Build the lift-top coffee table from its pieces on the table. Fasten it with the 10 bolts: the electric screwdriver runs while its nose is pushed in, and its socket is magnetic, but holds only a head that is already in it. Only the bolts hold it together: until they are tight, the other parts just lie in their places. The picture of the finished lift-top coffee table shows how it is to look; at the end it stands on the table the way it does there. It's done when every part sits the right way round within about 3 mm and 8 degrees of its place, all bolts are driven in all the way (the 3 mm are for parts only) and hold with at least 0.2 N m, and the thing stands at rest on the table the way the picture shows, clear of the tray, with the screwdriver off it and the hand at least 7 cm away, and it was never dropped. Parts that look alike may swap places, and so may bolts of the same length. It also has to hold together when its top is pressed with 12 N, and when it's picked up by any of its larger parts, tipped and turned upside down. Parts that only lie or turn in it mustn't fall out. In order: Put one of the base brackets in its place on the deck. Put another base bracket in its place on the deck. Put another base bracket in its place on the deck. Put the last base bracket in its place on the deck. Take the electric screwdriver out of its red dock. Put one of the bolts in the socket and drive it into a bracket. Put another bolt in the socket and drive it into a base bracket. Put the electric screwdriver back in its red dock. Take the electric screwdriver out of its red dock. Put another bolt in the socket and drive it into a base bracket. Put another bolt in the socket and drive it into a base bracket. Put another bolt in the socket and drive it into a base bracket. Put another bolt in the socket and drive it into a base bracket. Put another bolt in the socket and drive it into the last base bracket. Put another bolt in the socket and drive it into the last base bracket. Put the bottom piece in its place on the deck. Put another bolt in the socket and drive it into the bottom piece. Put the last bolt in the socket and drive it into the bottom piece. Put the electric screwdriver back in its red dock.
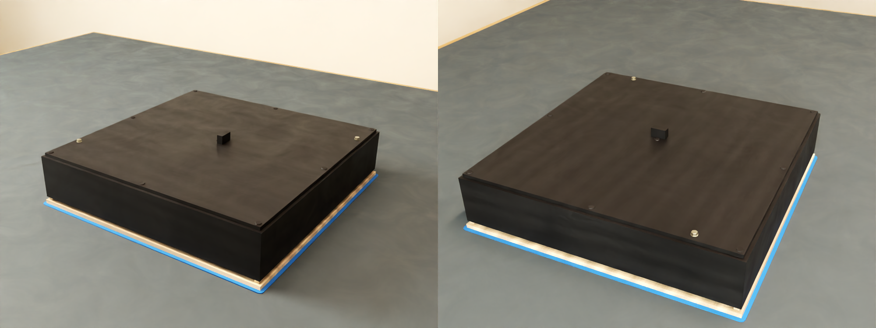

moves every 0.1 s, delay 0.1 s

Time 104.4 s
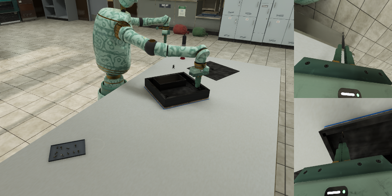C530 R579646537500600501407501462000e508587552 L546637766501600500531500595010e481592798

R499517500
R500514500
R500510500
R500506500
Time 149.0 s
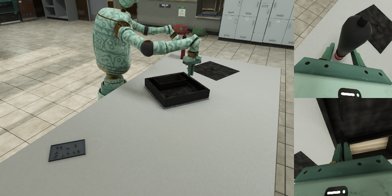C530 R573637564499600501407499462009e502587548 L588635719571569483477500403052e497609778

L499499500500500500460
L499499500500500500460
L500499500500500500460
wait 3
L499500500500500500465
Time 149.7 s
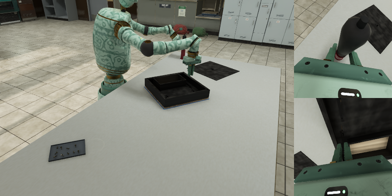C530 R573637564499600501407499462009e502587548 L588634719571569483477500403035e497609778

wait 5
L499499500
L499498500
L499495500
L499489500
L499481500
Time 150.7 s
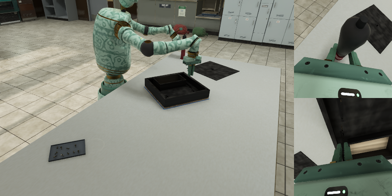C530 R573637564499600501407499462009e502587548 L588634719570569483477500403035e497609778

L499475500
L499470500
L499465500
L500462500e508479501
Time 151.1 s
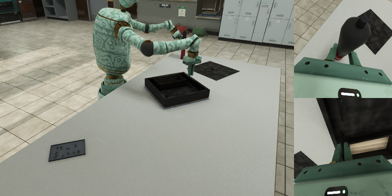C530 R573637564499600501407499462009e502587548 L588625719571569483477500403035e499605779

L500464500
L499470500
L499479500
L499486500
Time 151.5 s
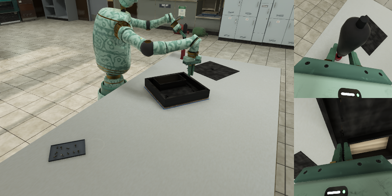C530 R573637564499600501407499462009e502587548 L588609719571569483477500403035e502597779

L499493500
hold
hold
L499498500
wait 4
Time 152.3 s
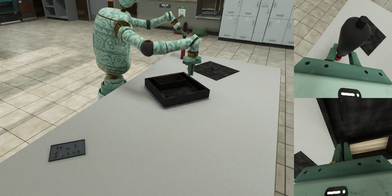C530 R573637564499600501407499462009e502587548 L588607719571569483477500403035e503595779

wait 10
B500499499
B496494494
B491486484
B485477474
B480470466
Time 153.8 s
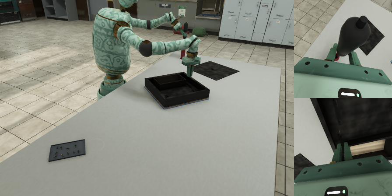C530 R569637558499600500407499464009e498587543 L588607713570569481474499403035e504595774

B478466462
B478465461
B478465462
B481470467
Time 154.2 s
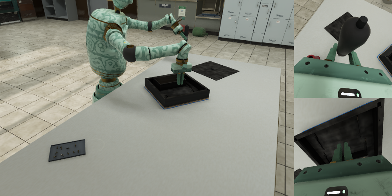C530 R548637527499600501403499475009e475587520 L584607678568569473464500407035e508595749

L499498501 B485476474
B490485484
B495493492
B497492492
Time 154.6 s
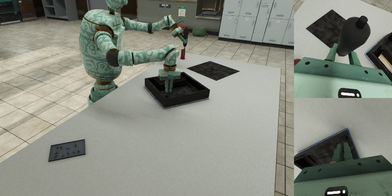C530 R531637507499600501402500482009e458587506 L578606655566569469457500410035e508595731

B495483484
B491474474
B487466467
B486461463
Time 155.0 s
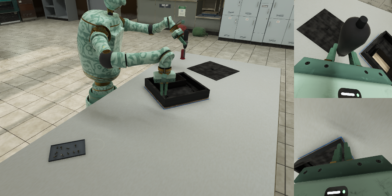C530 R521637494499600501401499488009e448587496 L576607639563569465452499412035e509595719

B486461462
B486462463
B488468468
B491475475
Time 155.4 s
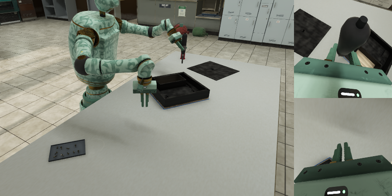C530 R495637465499600501400499499009e423587477 L566607603559569458442500418035e510595691

B494485486
B497492493
B499489490
B498479481
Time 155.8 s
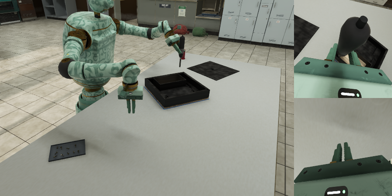C530 R482637454499600501400499504009e411587469 L561607588557569455438500421035e509595678

B496468471
B495461463
B494457459
B493457459
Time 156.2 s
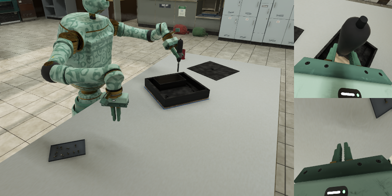C530 R463637435499600501401499513009e394587456 L553607562553569450432500427035e508595656

B494461463
B496468470
B498479481
B499490492
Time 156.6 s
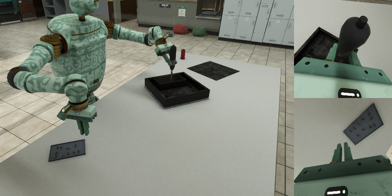C530 R435637412500600502403499524009e369587441 L538606529547569445424500435035e505595627

hold
hold
hold
hold
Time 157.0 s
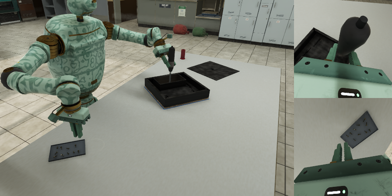C530 R432637410500600501403499525009e365587439 L537607525546569444423499436035e504595624

hold
hold
hold
hold
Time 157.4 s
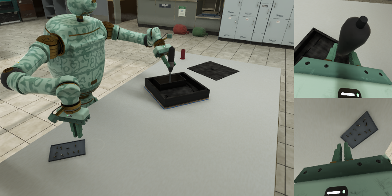C530 R431637410500600501403499525009e365587439 L536607525546569444423500436035e504595624

hold
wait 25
R498500501 L498498501500502500500
R494500503 L494497500499506499500
R489501506 L488494499498511498500
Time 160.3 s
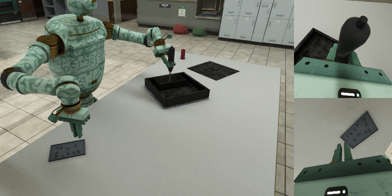C530 R431637410500600501403499525009e365587439 L536607525545569443422500438035e504595624

R483503509 L480492498498519497500
R478504511 L473490497498526495500
R477504512 L465488495497532494500
R480503511 L461487496498535493500
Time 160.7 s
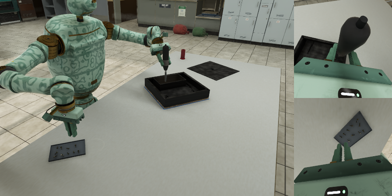C530 R423639414500600501403499525009e357586440 L526603524528565429406504466035e504596629

R486502507 L460486497499534493500
R491502504 L460487498500532495500
R495501502 L460488499502528497500
L459489500504524500500
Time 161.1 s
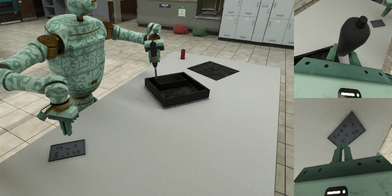C530 R418640417500600501403499525009e350584441 L509598522496563422402513515035e504596631

L460488500506521503500
L463488500506517505500
L468489500504512506500
L475492501503508505500
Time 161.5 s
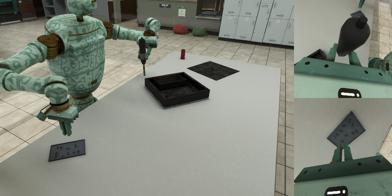C530 R418640417500600501403499525009e349583442 L492594522472568432410506543035e505591625

L483494501502506504500
L490495500501503503500
L495497500
hold
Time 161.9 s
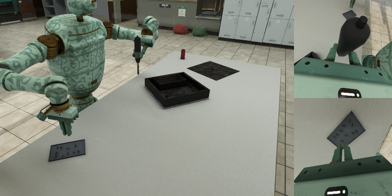C530 R418640417500600501403499525009e349584442 L486592522464568436413500549035e505589622

hold
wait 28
R499500500500497500500
R499502499500493499500
R498505498500487499500
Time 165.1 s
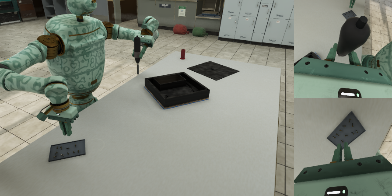C530 R418640417499600501403499523009e349584442 L486592522464568436413500549035e505589622

R497508497500480500500
R497510495499474500500
R497513495500469499500
R496513495500468499500
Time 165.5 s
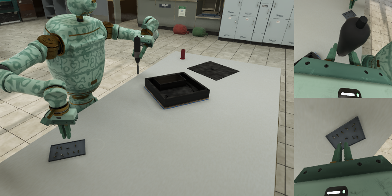C530 R417644415500600501400500494009e349585442 L486592522464568436413500549035e505589622

R496513494500468500500
R496511494499471500500
R497509496499476499500
R497506497500483500500
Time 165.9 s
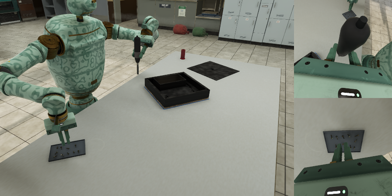C530 R415650413500600501414500449009e349586442 L486592522464568436413500549035e505589622

R498503498500490500500
R499502500500495500500
hold
hold
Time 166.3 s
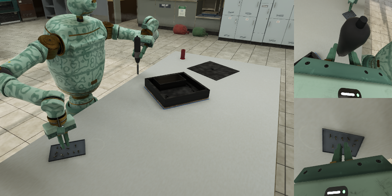C530 R414652412500600501425500434009e349587442 L486592522464568436413500549035e505589622

R500499500
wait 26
R499501501
R499503501
R499507501499501500500
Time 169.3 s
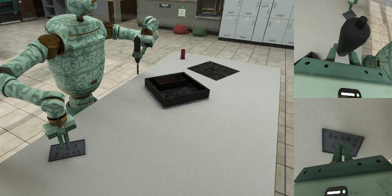C530 R414653412499600501425500434009e349587442 L486592522464568436413500549035e505589622

R499511500
R499512500500501500500
R500512501
R500510501
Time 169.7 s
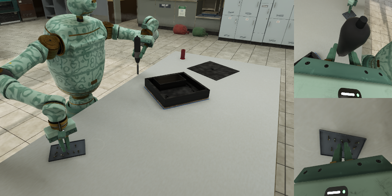C530 R414658412499600500424500435009e350589442 L486592522464568436413500549035e505589622

R500506500
hold
R499500501
hold
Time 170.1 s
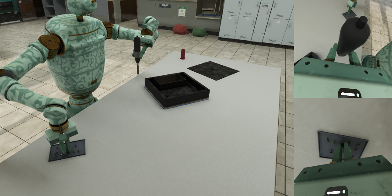C530 R414660412499600500424500435009e350590442 L486592522464568436413500549035e505589622

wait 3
R500500500
R500502500
hold
R499502500
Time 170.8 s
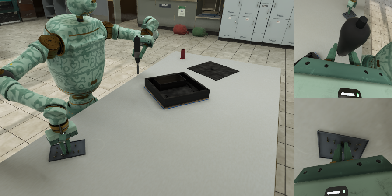C530 R414661412499600500424500435009e350590442 L486592522464568436413500549035e505589622

R499502500
R499499500
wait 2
R500499501
hold
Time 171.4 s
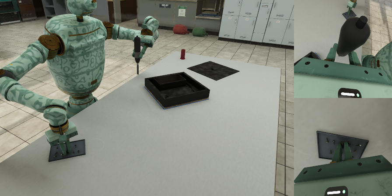C530 R414661412499600500424500435009e350590442 L486592522464568436413500549035e505589622

hold
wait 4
R499498500
hold
hold
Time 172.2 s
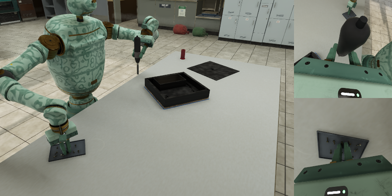C530 R414661412499600500424500435009e350590442 L486592522464568436413500549035e505589622

R500500501500501500503
R500500501500501500503
R499499500500500500503
R499499500500500500495
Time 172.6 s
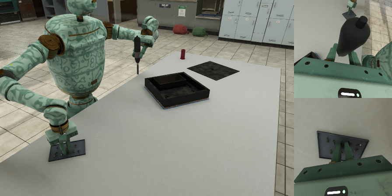C530 R414661412499600500423500436012e350590442 L486592522464568436413500549035e505589622

hold
hold
hold
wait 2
R500501501
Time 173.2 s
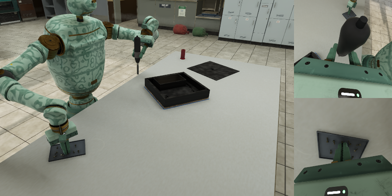C530 R414661412499600500423500436004e350590442 L486592522464568436413500549035e505589622

R500502501
R499501500
R499501500500500500495
hold
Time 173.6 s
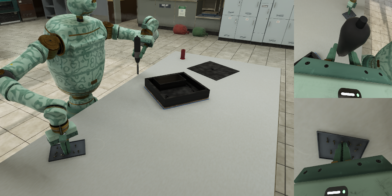C530 R414661412499600500423500436004e350590442 L486592522464568436413500549035e505589622

hold
hold
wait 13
R499499501
R500496501500500499500 L499497501
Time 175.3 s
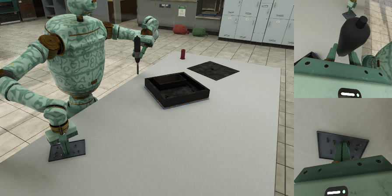C530 R414661412499600500423500436002e350590442 L486592522464568436413500549035e505589622

R502490504500500498500
R505484509500500496500 L500497501
R510480518499500492500
R514478526499500489500 L499499500
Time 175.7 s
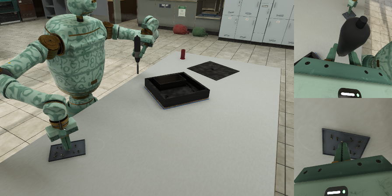C530 R416656415504600500423503436002e348588442 L486591522464568436413500549035e506588622

R519481534498499485500
R524484540496498482500
R527487544494497481500 L500499501
R529488545492496480500
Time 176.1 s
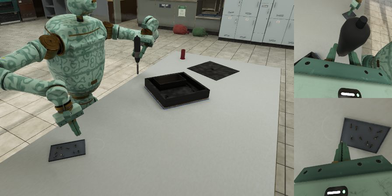C530 R425648430527596494427517434002e341582444 L486592522464568436413500549035e505589622

R528488546491493481500 L500500501
R527488547490491481500
R527489546489489482500
R528489547489487483500
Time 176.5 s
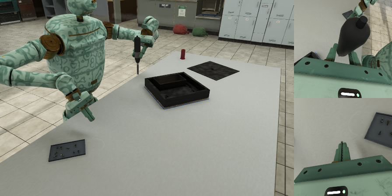C530 R438644450554583485441525423002e338580445 L486592522464568436413500549035e505589622

R529488546489484483500
R529487545489482483500
R529487546490481484500
R529488547490480484500e521526499
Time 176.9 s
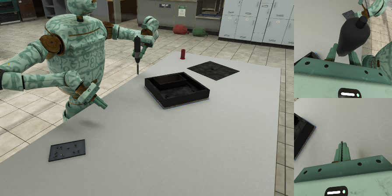C530 R449639468573567488464522409002e344589444 L486592522464568436413500549035e505589622

R527488550491478484500
R524488553492476484500
R520488554494475483500
R519487555495475482500
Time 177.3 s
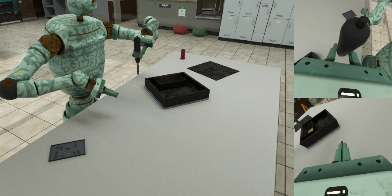C530 R462634493589544510506512401002e353601444 L486592522464568436413500549035e505589622

R520488551496478483500
R521489546498481485500
R524490538499486489500
R527492529500491493500
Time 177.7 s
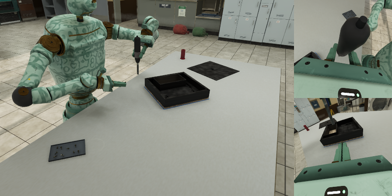C530 R471628514590523537537502407002e364612447 L486592522464568436413500549035e505589622

R528494521500495497500
R527496514
R522497510
R515497507
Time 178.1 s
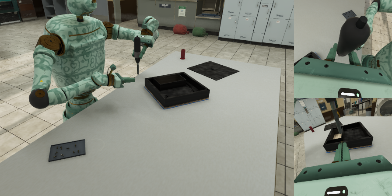C530 R483626523588519543543500410002e379616450 L486592522464568436413500549035e505589622

R509498504
R505499502
hold
hold
